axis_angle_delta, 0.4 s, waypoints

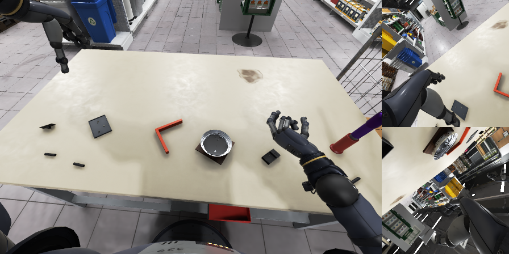R 471 -284 971, 94 -30 13, 32 94 -13, 58, tips 15 10 125, 24 83 125, 6 83 125, -10 40 66, -21 39 59. L 511 334 1134, 0 0 -100, -100 0 0, 96, tips 15 12 123, 21 -106 124, 4 -106 125, -13 -107 122, -28 -104 102. Base. Camera 124 5 1357, 60 4 -80, 7 -100 0

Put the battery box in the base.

right position: -1.2 -2.0 -2.7; rotation: 0.38 0.91 -0.17 27.3; gripper: 5.8; thumb: 0.0 0.0 0.0; index: 0.0 0.0 0.0; middle: 0.0 0.0 0.0; ring: 0.0 0.0 0.0; little: 0.0 0.0 0.0
left position: 0.0 0.0 0.0
base: 0.0 0.0 0.0
